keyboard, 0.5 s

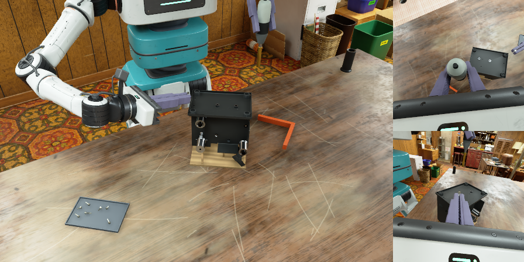R -36 554 835, 78 24 58, 59 1 -81, 2. L 186 408 971, 15 82 -55, -97 1 -25, 37. Base. Camera 798, 0 63 78, 100 1 0

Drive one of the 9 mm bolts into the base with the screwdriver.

R> x2 L> a91 r12 s64 q2 x10
